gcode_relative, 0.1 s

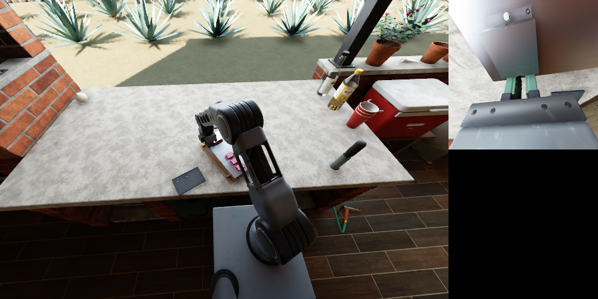R 541 210 52, 2 -3 -100, -85 -53 0, 11. Base. Head -4 54. Camera 13 162 716, 59 -4 -81, -7 -100 0

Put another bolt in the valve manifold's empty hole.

G91 G1 X0.0 Y0.0 Z0.0 A0.0 B0.0 C0.0 S21.0
